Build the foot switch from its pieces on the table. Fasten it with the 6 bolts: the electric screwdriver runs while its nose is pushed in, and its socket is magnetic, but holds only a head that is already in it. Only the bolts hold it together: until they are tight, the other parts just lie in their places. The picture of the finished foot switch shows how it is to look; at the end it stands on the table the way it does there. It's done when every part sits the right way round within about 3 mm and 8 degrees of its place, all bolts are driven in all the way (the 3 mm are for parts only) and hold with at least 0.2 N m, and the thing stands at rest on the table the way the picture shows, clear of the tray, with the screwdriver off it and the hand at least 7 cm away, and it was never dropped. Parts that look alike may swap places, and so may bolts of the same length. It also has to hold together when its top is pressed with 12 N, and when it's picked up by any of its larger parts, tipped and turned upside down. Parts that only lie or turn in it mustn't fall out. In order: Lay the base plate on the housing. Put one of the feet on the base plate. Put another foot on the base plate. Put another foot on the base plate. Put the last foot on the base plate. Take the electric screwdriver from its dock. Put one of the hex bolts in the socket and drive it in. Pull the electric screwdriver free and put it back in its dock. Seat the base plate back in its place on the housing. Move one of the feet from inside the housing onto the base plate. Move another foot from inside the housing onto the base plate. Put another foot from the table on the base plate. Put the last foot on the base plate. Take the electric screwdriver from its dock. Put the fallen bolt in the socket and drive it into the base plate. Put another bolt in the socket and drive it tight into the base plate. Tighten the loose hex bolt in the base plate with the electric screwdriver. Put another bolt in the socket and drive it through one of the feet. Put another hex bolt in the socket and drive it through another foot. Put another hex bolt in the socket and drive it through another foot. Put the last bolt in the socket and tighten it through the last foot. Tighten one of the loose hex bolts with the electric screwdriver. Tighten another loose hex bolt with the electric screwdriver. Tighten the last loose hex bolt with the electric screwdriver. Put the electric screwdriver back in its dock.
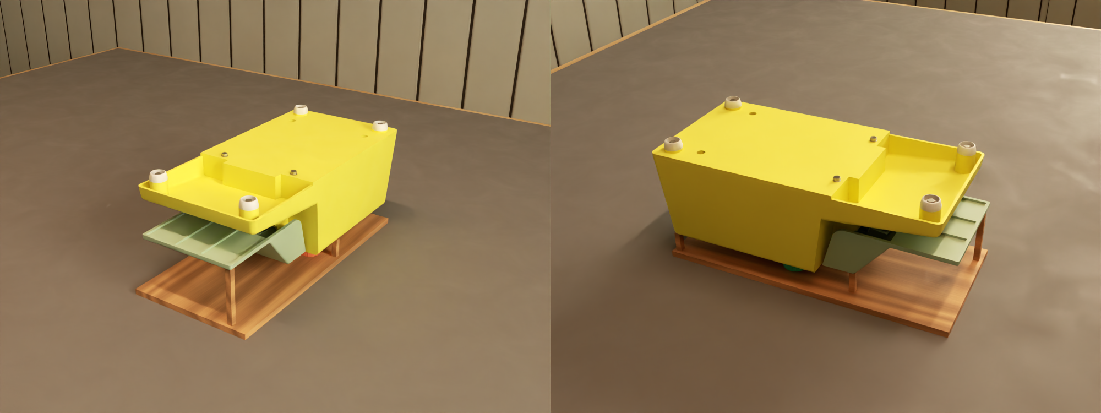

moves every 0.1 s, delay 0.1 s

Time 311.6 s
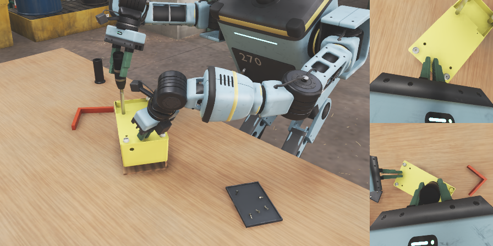C530 R453603494477592469419499559032e453580582 L472635462460583540571500571007e570598450

hold
hold
hold
hold
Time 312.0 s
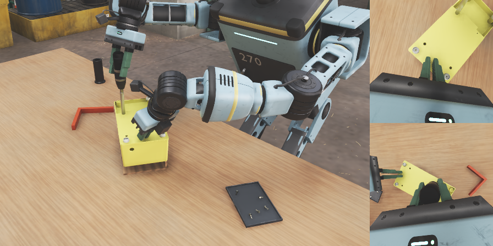C530 R453603494477592469419499559032e453580582 L472635462460583540571500571007e570598450

hold
hold
hold
hold
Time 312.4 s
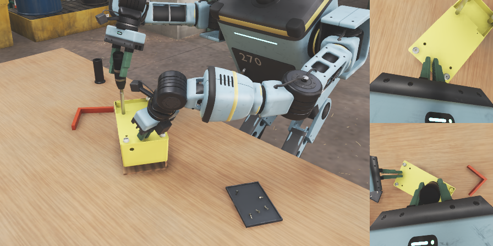C530 R453603494477592469419499559032e453580582 L472635462460583540571500571007e570598450

hold
hold
hold
hold
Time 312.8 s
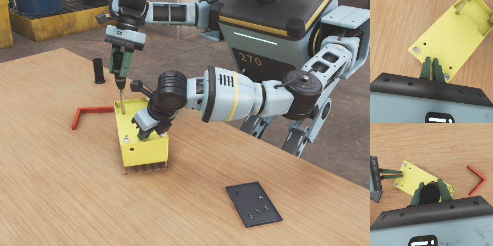C530 R453603494477592469419499559032e453580582 L472635462460583540571500571007e570598450

hold
hold
hold
hold
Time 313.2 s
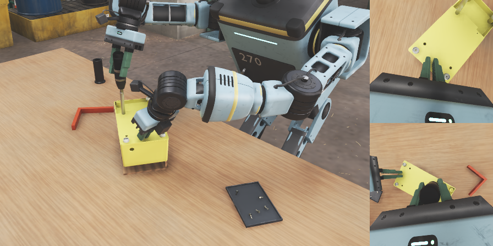C530 R453603494477592469419499559032e453580582 L472635462460583540571500571007e570598450

hold
hold
hold
hold
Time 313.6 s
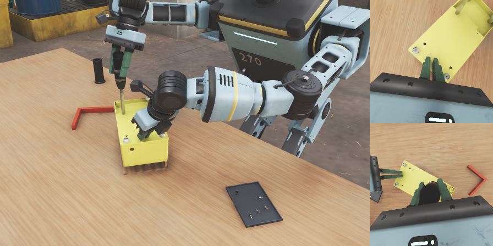C530 R453603494477592469419499559032e453580582 L472635462460583540571500571007e570598450

hold
hold
hold
L499511500
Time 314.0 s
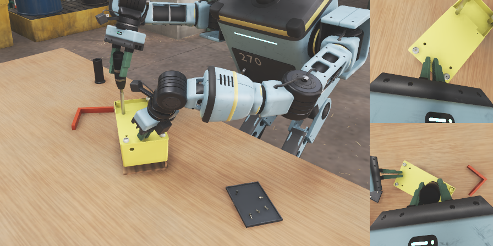C530 R453603494477592469419499559032e453580582 L472635462460583540571500571007e570598450

L499512500
L499513500
L499514500
hold
